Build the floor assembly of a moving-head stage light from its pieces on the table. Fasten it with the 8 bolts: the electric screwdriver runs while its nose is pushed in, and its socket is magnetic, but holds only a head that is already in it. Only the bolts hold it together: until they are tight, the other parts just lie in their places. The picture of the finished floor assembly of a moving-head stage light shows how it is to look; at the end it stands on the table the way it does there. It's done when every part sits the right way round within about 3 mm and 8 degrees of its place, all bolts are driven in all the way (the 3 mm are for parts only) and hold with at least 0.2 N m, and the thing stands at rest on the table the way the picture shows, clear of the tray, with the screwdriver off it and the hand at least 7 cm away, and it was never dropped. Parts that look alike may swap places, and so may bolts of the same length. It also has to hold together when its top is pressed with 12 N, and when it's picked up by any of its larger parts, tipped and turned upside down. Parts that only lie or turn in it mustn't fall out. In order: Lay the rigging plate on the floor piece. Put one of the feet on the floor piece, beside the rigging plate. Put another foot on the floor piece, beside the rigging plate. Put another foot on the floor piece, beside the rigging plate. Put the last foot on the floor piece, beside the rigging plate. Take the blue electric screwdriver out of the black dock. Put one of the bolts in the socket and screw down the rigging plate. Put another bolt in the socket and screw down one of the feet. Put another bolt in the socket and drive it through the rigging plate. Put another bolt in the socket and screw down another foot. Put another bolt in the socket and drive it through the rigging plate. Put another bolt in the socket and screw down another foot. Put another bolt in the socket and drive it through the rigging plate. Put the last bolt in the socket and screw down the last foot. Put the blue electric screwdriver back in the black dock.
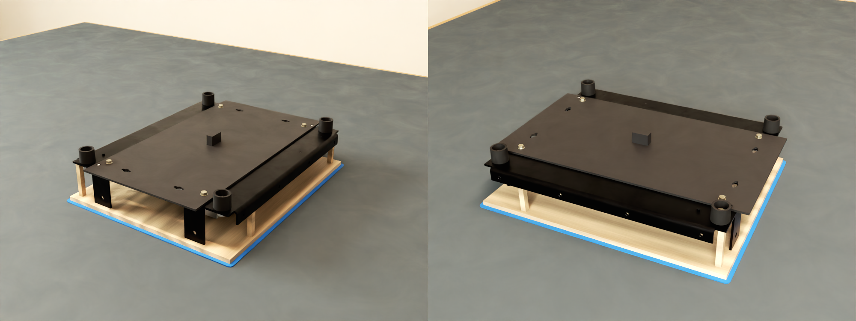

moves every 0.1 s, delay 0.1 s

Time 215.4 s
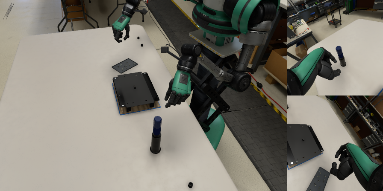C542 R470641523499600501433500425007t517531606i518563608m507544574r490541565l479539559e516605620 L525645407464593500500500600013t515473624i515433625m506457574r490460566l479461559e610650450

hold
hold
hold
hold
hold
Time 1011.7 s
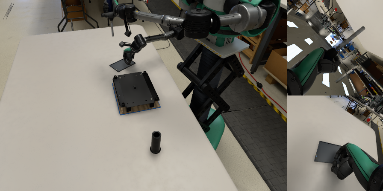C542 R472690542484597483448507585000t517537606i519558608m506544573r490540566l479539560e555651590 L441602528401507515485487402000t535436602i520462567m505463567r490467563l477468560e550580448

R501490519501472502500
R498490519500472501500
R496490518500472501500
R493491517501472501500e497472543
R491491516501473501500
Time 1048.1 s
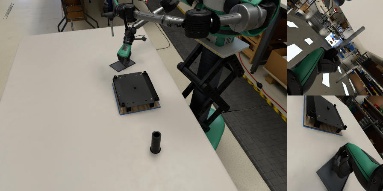C542 R471697544498600496464495407000t518541606i519553608m507545563r490543556l478541551e538626622 L440602528401507515485487402000t535436602i520462567m506463567r490467563l478468560e550580448

Rr500501499 Ll500490487
Lm500491492
Rr500501499
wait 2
Lr498490490
hold
R500498500500499500500
R499497500500496500500
R498497501500493501500
R498499501500490501500
R497500501500486500500
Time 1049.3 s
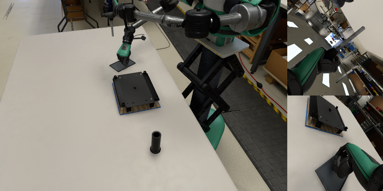C542 R470696544498600495473495404000t518541606i519553608m507545563r490543556l478541551e537625622 L440602528401507515485487402000t535436602i520462567m506463567r490467562l478468560e550580448

R497500501501482500500 Ll499490487
R497500501501479500500 Lr499490491
R497499501500477500500
R497500500500476500500 Li501493493
R497500500500476500500
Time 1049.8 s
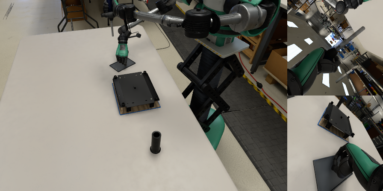C542 R468696544500600496514496401000t518541606i519553608m507545563r490543556l478541551e529627615 L440602528401507514485487402000t535436602i520462567m506463567r491467563l478468560e550580448

R497500500501476500500
R497500501501476500500i501495497
R497500501501476500500
R497500501501476500500
R497500501501476500500 Li500493492
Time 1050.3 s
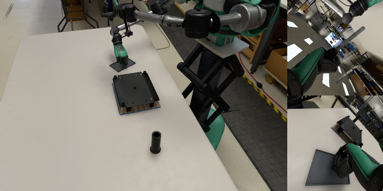C542 R467696545501600497551497414000t518541606i519553608m507545563r490543556l478541551e520628605 L440602528401507514485487402000t535436602i520462567m506463567r491467563l478468560e550580448

R498501501501477500500
R498502500501479500500
R498502500501482500500
R499502499500486500500
R500503500501490500500
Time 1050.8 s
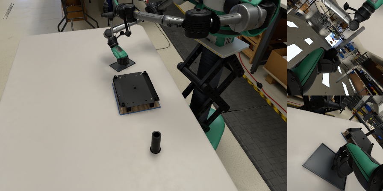C542 R466698545502600498579497438000t518541606i519553608m507545563r490543556l478541551e513627595 L440602528401507514485487402000t535436602i520462567m506463567r491467563l478468560e550580448

R501504500501494500500 Lr499490490
R501504501t500503498i500497498 Li501493492
Rt500501500i500499500
Rt500499500i500501500
Rt500498500i500502500
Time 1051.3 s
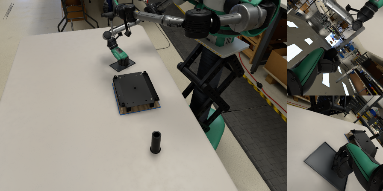C542 R466699545502600499581498441000t517540606i519554608m507545563r490543556l478541551e512628593 L440602528401507515485487402000t535436602i520462567m506463567r491467562l478468560e550580448

Rt500497500i500503500
Rt500497500i500503500
Rt500496500i499505500m500499503r500499502l500499501
Rt500496500i499506500m500499506r500497503l501497503
Ri499504500r500498506l500498505
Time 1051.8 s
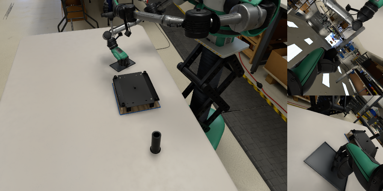C542 R466699546502600499581498441002t517535606i518560607m507544567r490541558l479539553e512628593 L440602528401507515485487402000t535436602i520462567m506463567r491467562l478468560e550580448

Rm500500506r500499504
Ri500501501m500500502l500500503
R500499499m500500502r500500502l500501503
R500497499m500500502r500500502
R501495499r500500502l501500502
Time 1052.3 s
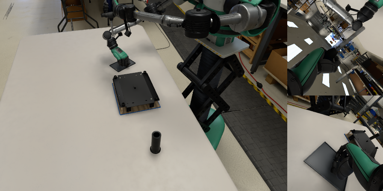C542 R466698545502600499581498441003t517534606i518561608m507544571r490540563l478540558e512628593 L440602528401507515485487402000t535436602i520462567m506463567r491467562l478468560e550580448

R501493500i500499500m500500504r500500502 Lr499489491
Rm500500502r500500502
Rr500500502l500500501
Rm500500501
hold
R500499500
